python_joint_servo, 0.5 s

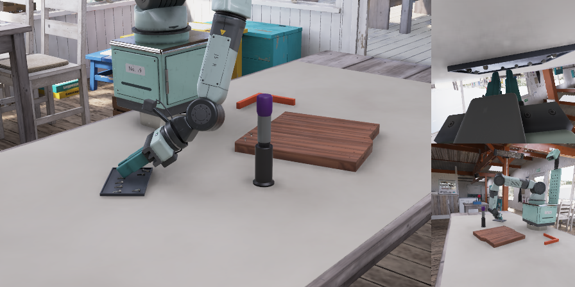R joints 15 73 -22 101 -44 43 -24, 233 -385 29, -64 -53 -56, 64 -77 0, 13. Camera 1287 -1265 583, -62 70 -34, 75 66 -1
arm.servo_j([0.256, 1.282, -0.380, 1.762, -0.773, 0.754, -0.416])
arm.gripper.move(0.013)

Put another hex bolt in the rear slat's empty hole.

arm.servo_j([0.257, 1.301, -0.384, 1.755, -0.781, 0.740, -0.409])
